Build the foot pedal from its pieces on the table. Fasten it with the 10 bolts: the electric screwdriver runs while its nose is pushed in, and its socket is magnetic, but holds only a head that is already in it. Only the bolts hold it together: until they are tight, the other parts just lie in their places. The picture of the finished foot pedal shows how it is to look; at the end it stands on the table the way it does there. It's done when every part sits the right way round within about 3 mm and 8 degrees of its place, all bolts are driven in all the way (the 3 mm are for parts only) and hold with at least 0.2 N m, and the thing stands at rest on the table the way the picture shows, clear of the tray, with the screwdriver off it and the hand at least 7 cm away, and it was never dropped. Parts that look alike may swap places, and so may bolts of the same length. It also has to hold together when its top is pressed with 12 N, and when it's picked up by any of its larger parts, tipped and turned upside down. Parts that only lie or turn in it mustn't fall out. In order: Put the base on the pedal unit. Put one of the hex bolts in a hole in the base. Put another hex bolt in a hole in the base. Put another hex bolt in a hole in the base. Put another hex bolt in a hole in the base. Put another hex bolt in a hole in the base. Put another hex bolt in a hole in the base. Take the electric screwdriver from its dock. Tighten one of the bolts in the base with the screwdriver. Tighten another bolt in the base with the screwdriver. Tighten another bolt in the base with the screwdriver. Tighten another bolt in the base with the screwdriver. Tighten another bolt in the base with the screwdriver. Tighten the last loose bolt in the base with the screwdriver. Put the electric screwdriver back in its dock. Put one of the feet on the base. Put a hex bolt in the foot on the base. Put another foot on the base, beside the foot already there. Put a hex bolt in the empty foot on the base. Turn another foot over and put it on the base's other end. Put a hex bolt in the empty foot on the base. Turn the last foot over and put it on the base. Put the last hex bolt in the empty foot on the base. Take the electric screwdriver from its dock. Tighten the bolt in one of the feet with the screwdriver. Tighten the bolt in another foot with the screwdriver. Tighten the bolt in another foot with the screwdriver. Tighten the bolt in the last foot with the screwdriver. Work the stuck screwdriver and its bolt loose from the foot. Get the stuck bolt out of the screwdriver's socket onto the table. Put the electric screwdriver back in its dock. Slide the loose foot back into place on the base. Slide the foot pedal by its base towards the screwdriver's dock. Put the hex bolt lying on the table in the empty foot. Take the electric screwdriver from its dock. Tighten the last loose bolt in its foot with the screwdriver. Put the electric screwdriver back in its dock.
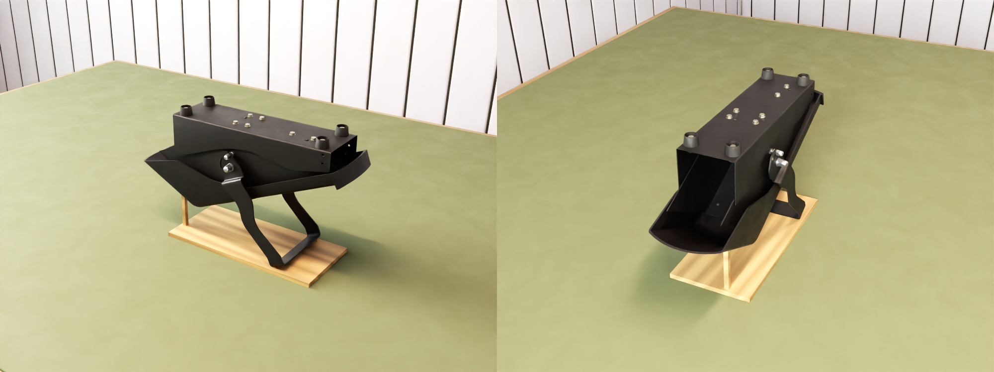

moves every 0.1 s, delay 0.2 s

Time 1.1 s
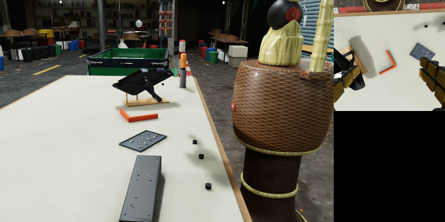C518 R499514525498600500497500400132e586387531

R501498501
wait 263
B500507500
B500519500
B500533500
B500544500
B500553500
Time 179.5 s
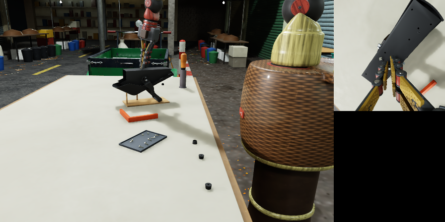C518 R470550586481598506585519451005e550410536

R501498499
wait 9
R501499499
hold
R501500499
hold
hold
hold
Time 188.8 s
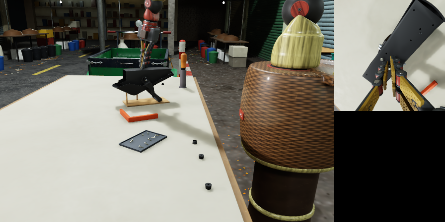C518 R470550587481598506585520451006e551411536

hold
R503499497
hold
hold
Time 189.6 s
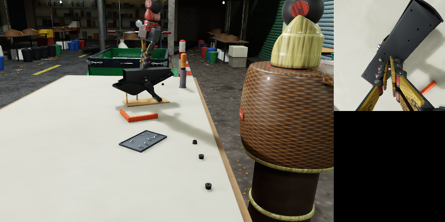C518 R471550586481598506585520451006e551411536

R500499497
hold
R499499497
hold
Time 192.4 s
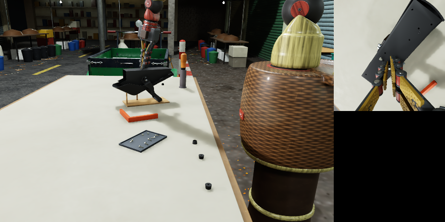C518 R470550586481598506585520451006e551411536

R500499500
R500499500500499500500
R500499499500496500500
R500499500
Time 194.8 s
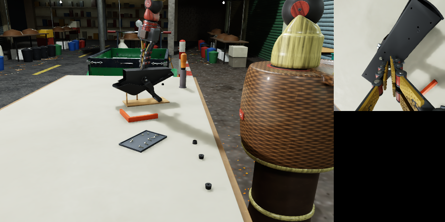C518 R470550585481598506585520450006e551411536

R500499500500504500500
R500499500
R501499501500500500500
R501499501500496501500
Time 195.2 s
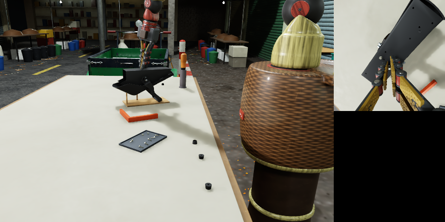C518 R470550585481598506585519450006e550411536

R502499502
R502499501501500500500
R503499500501503500500
R503499499500504500500
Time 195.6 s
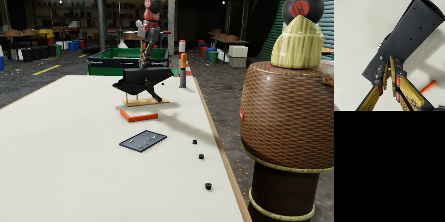C518 R470550586481598505586520452006e551411537

R503499498500501500500
R503499497500497500500
R503499497500496500500
R502499497500499500500
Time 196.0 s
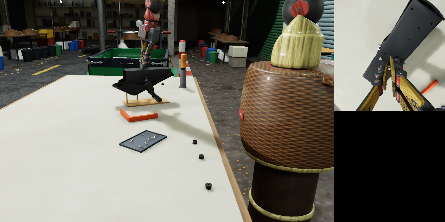C518 R470550586481598506584520450006e551411536

R500499497500502499500
R500499497500504499500
R499499498500502500500
R498499498500498501500
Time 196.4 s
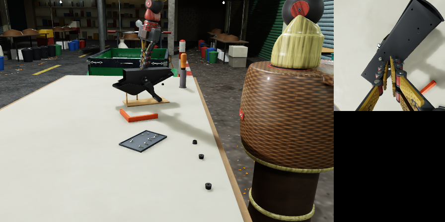C518 R471550585481598506585520451006e551411536

R498499499500496500500
hold
R500499500500501500500
R500499501500504501500
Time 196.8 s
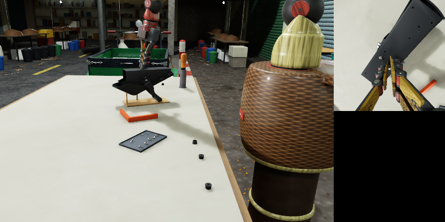C518 R470550585481598506585519452006e550411536

hold
R500499501501499500500
R500498501501496500500
R501499501
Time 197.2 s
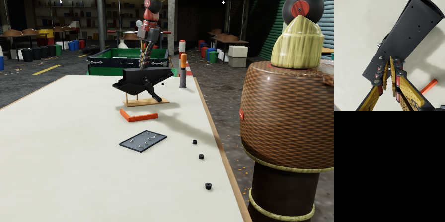C518 R470550585481598506584519449006e550411536

R501499501500501500500
R502498501500504500500
R503498500
R503499500501500500500
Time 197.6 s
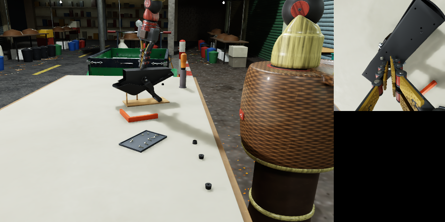C518 R469550586481598506585519452006e550411536

R502499499500497500500
R502499498500496500500
R503499498500499500500
R503499498500503500500
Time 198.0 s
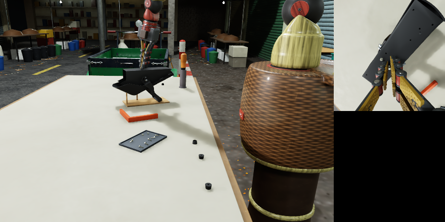C518 R470550586481598506585519451006e551411536

R503499498500504500500
R502499497500501500500
R502499497500497500500
R501499498500496500500
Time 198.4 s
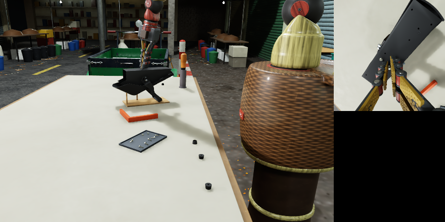C518 R470550586481598506584520450006e551411536

R501499499500499500500
R500499498500502500500
R500500498500504500500
R500499498500502500500
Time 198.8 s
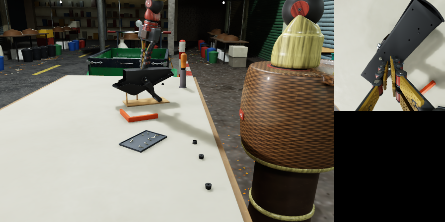C518 R471550586481598505586520452006e551411536

R500499498500499500500
R499499498500496500500
R500499501
R501499502500501500500
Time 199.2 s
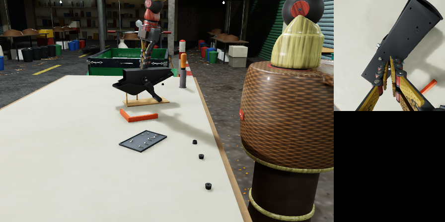C518 R470550585481598506584519450006e551411536

R502499501500504500500
R502499499
hold
hold
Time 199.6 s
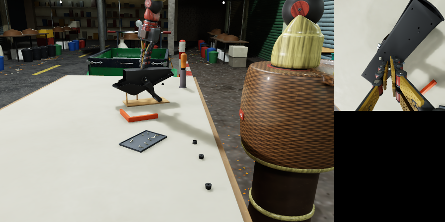C518 R470550586481598506585519450006e551411536

hold
hold
hold
hold
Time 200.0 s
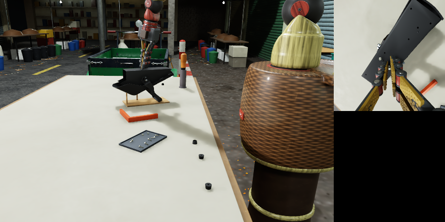C518 R470550586481598506584519449006e551411536

hold
hold
hold
hold
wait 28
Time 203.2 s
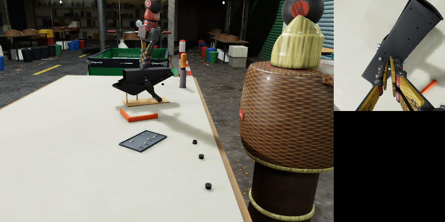C518 R470550586481598506584519449006e551411536

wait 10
R501497499500499499500
R501494499499498498500
R500491499497498494500
R500490500496499490500
R499491500495500487500
R500494499495500488500
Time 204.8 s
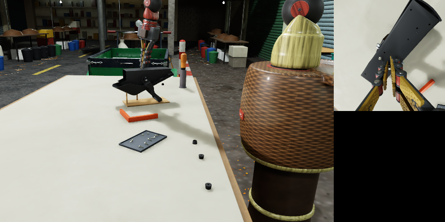C518 R471549586485599504586515451006e550411536

R500495499497500493500
R501497499499500497500
R502497499
hold
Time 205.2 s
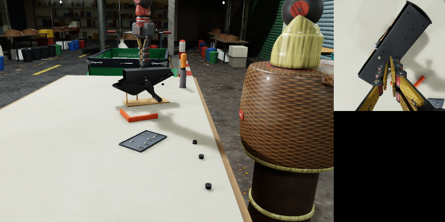C518 R470547586500600498587499451006e545415539

hold
hold
hold
hold
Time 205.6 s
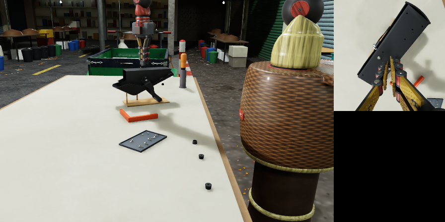C518 R471547586500600498587499450006e545416539

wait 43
R501499499
R501501500
R502503500
R502504500
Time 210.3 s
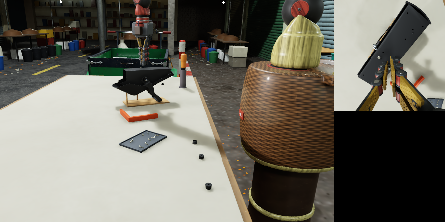C518 R470547586500600498587499450006e545416539

R502504499
R501502498
R501501498
R500500498
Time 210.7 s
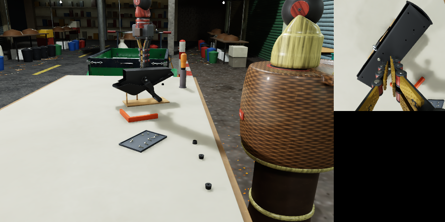C518 R471549586500600497587499450006e544417539

R501501499
R500500499
R501500499
R501500499
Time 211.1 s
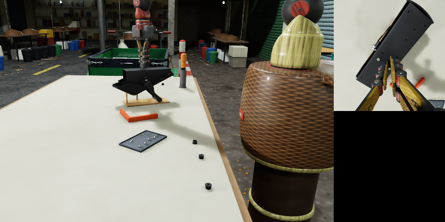C518 R470550586500600498587499450006e544417539

R502501499
R501501499
R501500499
R501499499
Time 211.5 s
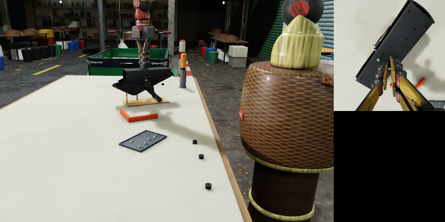C518 R470551586500600498587499450006e544418539

hold
hold
hold
hold
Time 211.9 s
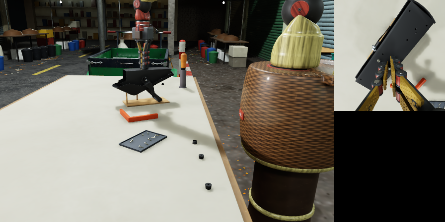C518 R470552586500600498587499450006e543418540

hold
hold
hold
R501499499
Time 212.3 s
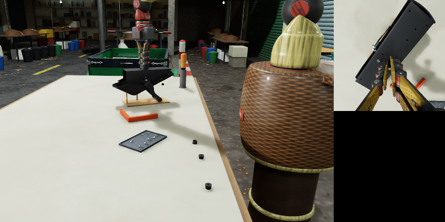C518 R470552586500600498587499450006e543418540

R501500499
R501500499
R500500499
R501501498
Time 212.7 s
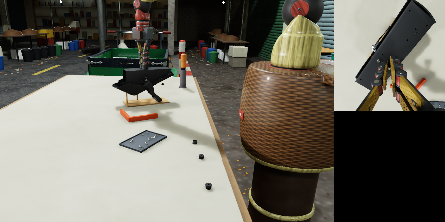C518 R470552586500600498587499450006e543418540

hold
R502500498
R502500499
hold
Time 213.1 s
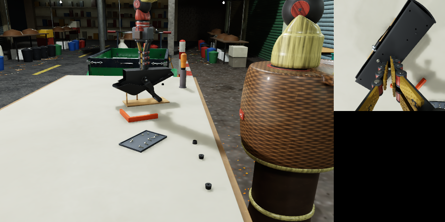C518 R470552586500600498587499450006e543418540

hold
hold
hold
hold
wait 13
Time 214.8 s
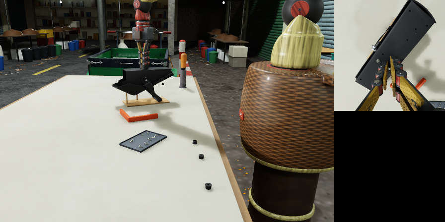C518 R470552586500600497587499450006e543418540

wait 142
R501499499
R501499499500500500514
R501499499500500500505
hold
